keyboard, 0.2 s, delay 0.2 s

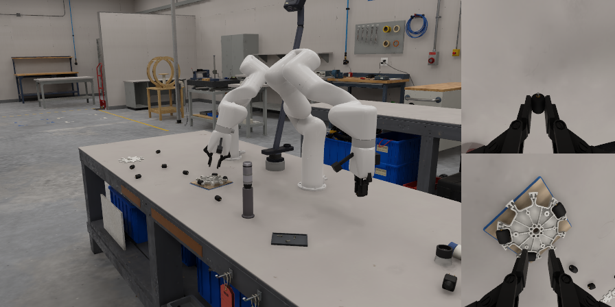R -86 490 1839, -27 96 -4, -96 -28 -4, 31. L 441 455 1331, 2 100 4, -16 -3 99, 20. Camera 1344, -1 24 97, 100 2 0

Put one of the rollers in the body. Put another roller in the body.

R> a41 f1 w21 e2 l1 z4 L> a40 r18 w14 e1 x20
